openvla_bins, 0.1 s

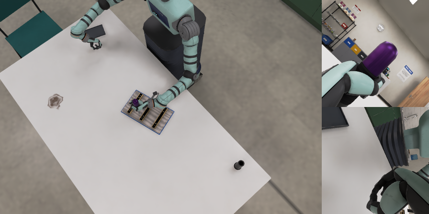R -458 -420 2150, 16 72 68, 96 -27 6, 0, tips 15 33 90, 16 44 91, 5 37 58. L -192 -33 1807, -90 -43 6, 42 -83 36, 0, tips 30 -53 87, 16 -28 65, 5 -26 63. Base. Camera 1909, -5 -34 -94

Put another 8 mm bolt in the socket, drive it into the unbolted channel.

138 139 117 118 132 130 2 128 128 128 128 128 128 128 128 128 122 114 124 130 132 136 0 128 128 128 128 128 128 128 128 128 128 128 128
